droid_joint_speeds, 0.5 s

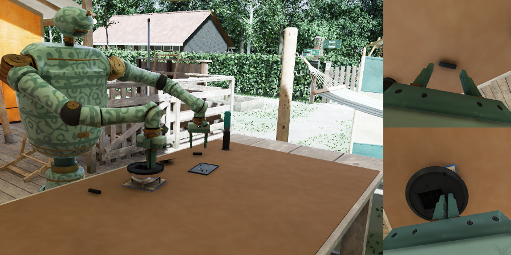R joints 68 -7 -70 58 90 -113 -11, 505 61 84, 0 0 -100, 96 29 0, 7. L joints 29 77 -42 87 102 -82 -18, 388 541 52, 0 0 -100, -74 -68 0, 64. Torso joints 323. Base. Camera 1446 -935 522, -59 78 -20, 80 60 3

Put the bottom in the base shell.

[-0.02, -0.01, -0.01, -0.03, -0.03, 0.04, -0.03, 1.00, 0.00, 0.00, 0.00, 0.00, 0.00, 0.00, 0.00, 0.42, 0.000, 0.000, 0.000, 0.000]
